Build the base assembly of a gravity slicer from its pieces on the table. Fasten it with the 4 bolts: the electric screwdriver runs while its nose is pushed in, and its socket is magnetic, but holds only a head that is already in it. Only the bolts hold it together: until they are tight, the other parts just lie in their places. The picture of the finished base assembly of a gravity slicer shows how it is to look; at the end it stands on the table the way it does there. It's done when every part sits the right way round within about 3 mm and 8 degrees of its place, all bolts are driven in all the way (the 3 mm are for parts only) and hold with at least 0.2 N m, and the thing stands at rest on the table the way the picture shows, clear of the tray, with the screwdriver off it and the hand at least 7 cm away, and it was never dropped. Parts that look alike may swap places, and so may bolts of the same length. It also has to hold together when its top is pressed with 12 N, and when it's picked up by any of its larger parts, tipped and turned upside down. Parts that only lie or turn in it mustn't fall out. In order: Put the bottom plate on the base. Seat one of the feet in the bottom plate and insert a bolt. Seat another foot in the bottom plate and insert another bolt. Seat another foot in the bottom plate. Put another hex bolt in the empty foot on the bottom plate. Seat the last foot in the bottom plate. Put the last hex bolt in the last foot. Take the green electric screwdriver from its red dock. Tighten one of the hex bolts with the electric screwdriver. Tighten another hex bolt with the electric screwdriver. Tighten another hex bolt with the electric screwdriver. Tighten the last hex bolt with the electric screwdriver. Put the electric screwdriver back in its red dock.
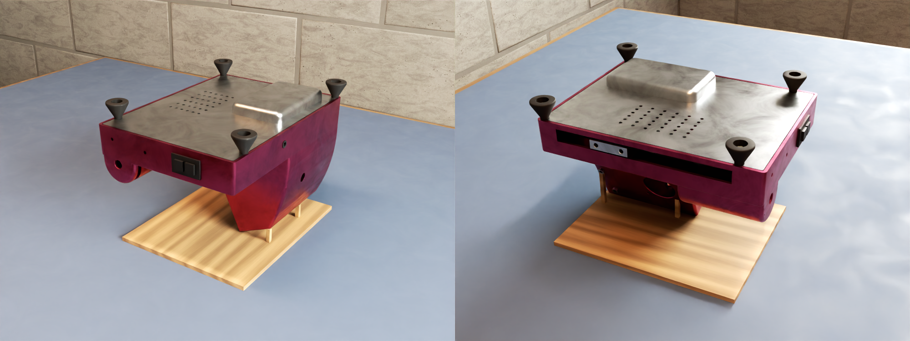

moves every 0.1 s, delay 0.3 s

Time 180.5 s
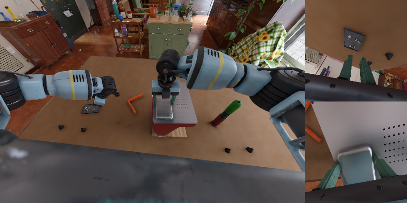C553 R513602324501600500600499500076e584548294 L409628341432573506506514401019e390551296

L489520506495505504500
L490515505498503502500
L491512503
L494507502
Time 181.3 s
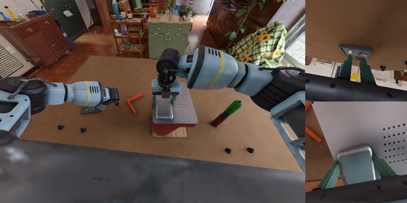C553 R513601323501600500600499500076e584547294 L401643346424565508489500401019e399560299

hold
L500500500
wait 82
R500499501
R500500502
R500502504500500500500
R500503505
R500502505500501500500
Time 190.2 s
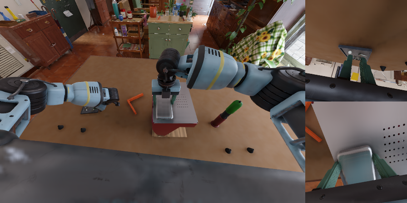C553 R513601323501600500600499500076e584547294 L401643346424565508489500401019e399560299

R499500503
R500500502500500500500 L500500500
R500499501
hold
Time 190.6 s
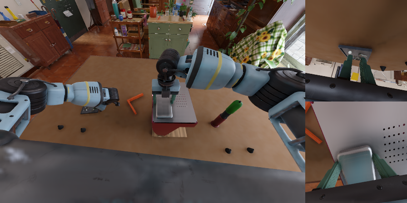C553 R513602325500600499600500500076e583548294 L401643346424565508489500401019e399560299

hold
hold
hold
hold
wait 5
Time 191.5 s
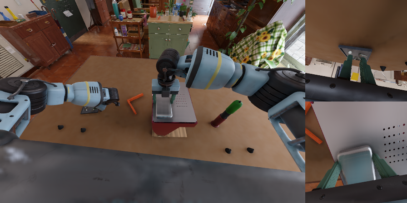C553 R513602326500600499600500500076e583548294 L401643346424565508489500401019e399560299

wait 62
R500500500500501500500
R500501500
R500502500
R500503500
R500503500
R500502499
R500502499
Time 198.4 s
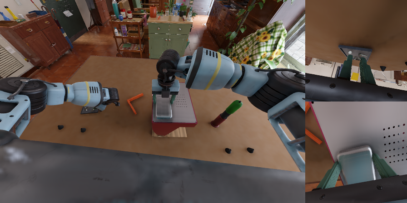C553 R513603326500600499600500499076e583549294 L401643346424565508489500401019e399560299

R500503499
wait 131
R500502499
hold
hold
hold
hold
hold
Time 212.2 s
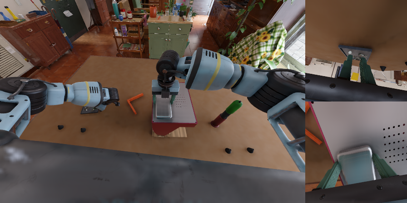C553 R513604326500600499600500499076e583549294 L401643346424565508489500401019e399560299

hold
hold
hold
hold
hold
hold
hold
hold
hold
hold
hold
hold
hold
hold
hold
hold
hold
hold
hold
hold
hold
hold
hold
hold
hold
hold
hold
hold
hold
hold
hold
hold
hold
hold
hold
hold
hold
hold
hold
hold
hold
hold
hold
hold
hold
hold
hold
hold
hold
hold
hold
hold
hold
hold
hold
hold
hold
hold
hold
hold
hold
hold
hold
hold
hold
hold
hold
hold
hold
hold
hold
hold
hold
hold
hold
hold
hold
hold
hold
hold
hold
hold
hold
hold
hold
hold
hold
hold
hold
hold
hold
hold
hold
hold
hold
hold
hold
hold
hold
hold
hold
hold
hold
hold
hold
hold
hold
hold
hold
hold
hold
hold
hold
hold
hold
hold
hold
hold
hold
hold
hold
hold
hold
hold
hold
R500502500
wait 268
R501502500
hold
hold
hold
hold
hold
hold
hold
hold
hold
hold
hold
hold
hold
hold
hold
hold
hold
hold
hold
hold
hold
hold
hold
hold
hold
hold
hold
hold
hold
hold
hold
hold
hold
hold
hold
hold
hold
hold
hold
hold
hold
hold
hold
hold
hold
hold
hold
hold
hold
hold
hold
hold
hold
hold
hold
hold
hold
hold
hold
hold
hold
hold
hold
hold
hold
hold
hold
hold
hold
hold
hold
hold
hold
hold
hold
hold
hold
hold
hold
hold
hold
hold
hold
hold
hold
hold
hold
hold
hold
hold
hold
hold
hold
hold
hold
hold
hold
hold
hold
hold
hold
hold
hold
hold
hold
hold
hold
hold
hold
hold
hold
hold
hold
hold
hold
hold
hold
hold
hold
hold
hold
hold
hold
hold
hold
hold
hold
hold
hold
hold
hold
hold
hold
hold
hold
hold
hold
hold
hold
hold
hold
hold
hold
hold
hold
hold
hold
hold
hold
hold
hold
hold
hold
hold
hold
hold
hold
hold
hold
hold
hold
hold
hold
hold
hold
hold
hold
hold
hold
hold
hold
hold
hold
hold
hold
hold
hold
hold
hold
hold
hold
hold
hold
hold
hold
hold
hold
hold
hold
hold
hold
hold
hold
hold
hold
hold
hold
hold
hold
hold
hold
hold
hold
hold
hold
hold
hold
hold
hold
hold
hold
hold
hold
hold
hold
hold
hold
hold
hold
hold
hold
hold
hold
hold
hold
hold
hold
hold
hold
hold
hold
hold
hold
hold
hold
hold
hold
hold
hold
hold
hold
hold
hold
hold
hold
hold
hold
hold
hold
hold
hold
hold
hold
hold
hold
hold
hold
hold
hold
hold
hold
hold
hold
hold
R501502500
hold
R502502500
hold
hold
hold
hold
hold
hold
hold
hold
hold
hold
hold
hold
hold
hold
hold
hold
hold
hold
hold
hold
hold
hold
hold
hold
hold
hold
hold
hold
hold
hold
hold
hold
hold
hold
hold
hold
hold
hold
hold
hold
hold
hold
hold
hold
hold
hold
hold
hold
hold
hold
hold
hold
hold
hold
hold
hold
hold
hold
hold
hold
hold
hold
hold
hold
hold
hold
hold
hold
hold
hold
hold
hold
hold
hold
hold
hold
hold
hold
hold
hold
hold
hold
hold
hold
hold
hold
hold
hold
hold
hold
hold
hold
hold
hold
hold
hold
hold
hold
hold
hold
hold
hold
hold
hold
hold
hold
hold
hold
hold
hold
hold
hold
hold
hold
hold
hold
hold
hold
hold
hold
hold
hold
hold
hold
hold
hold
hold
hold
hold
hold
hold
R501502500499500500520
hold
R501502500
hold
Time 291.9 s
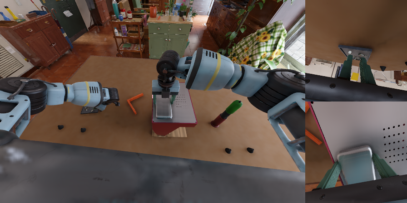C553 R513604326500600499600500499076e583549294 L401643346424565508489500401019e399560299

R500499500
R500495500
R500488500
R500479500
R500474500
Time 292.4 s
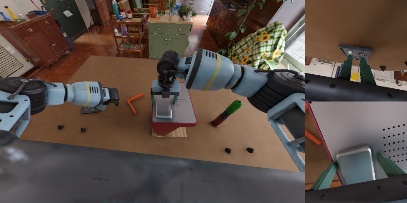C553 R513604326500600499600500499096e583549294 L401643346424565508489500401019e399560299

R500478500
R500485500
R500493500
hold
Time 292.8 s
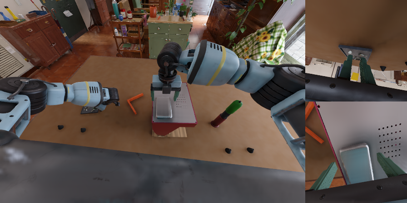C553 R513596326500600499600500499096e583545294 L401643346424565508489500401019e399560299

hold
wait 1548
R500500500500500500503
R501500499501500501500 L501499500
R504499498501499501492
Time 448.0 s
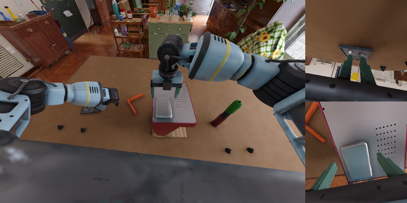C553 R513592326500600499600500499096e583543294 L401643346424565508489500401019e399560299

R509498496501496502500 L502497501
R514496493501494503487 L503496502
R520495490501492505500 L505495503
R526495487502490506494 L505496503
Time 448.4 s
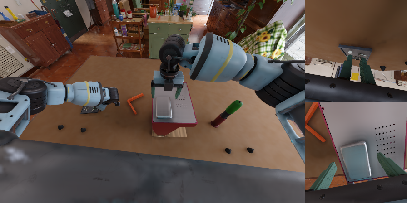C553 R514592325499600500600501500092e585543294 L401643346424565508489500401019e399560299

R533495484503487507500 L502499503
R537495482503486508493 L499501503
R540495481503485509500 L497503502
R543497479504484509494e551504459 L497504502
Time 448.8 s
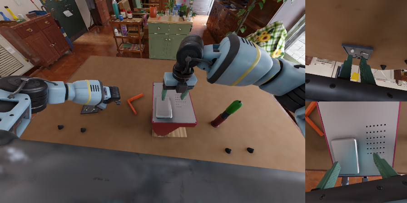C553 R524590321491600502599509514079e596544289 L403641347424565508489500401019e400559300

R544499479506484509500 L497504501
R544500478506484509494 L497503500
R545503478507484509500
R545504478508484509494
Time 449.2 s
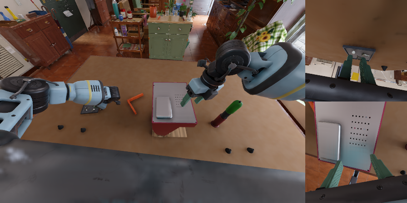C553 R542588312477597504591520537066e618546275 L402643348424565508489500401019e401560300

R546506477508484509500
R546508477508484508494
R545510478509484508500
R543512479510484508497
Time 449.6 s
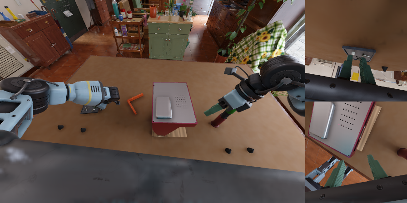C553 R561589303462592508576526560054e636549250 L401643348424565508489500401019e401560300

R541516480511485508500
R540519481511486508500
R538523481511487508500
R536526482512487507500
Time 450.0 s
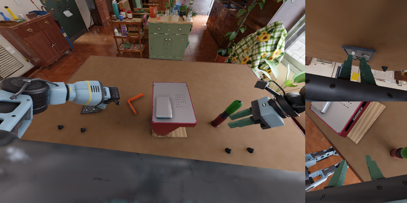C553 R578593294451586510559525577045e644546223 L401643348424565508489500401019e401560300

R533530483511488506500
R529533485511489506503
R525536487510490506500
R521538490509492504500
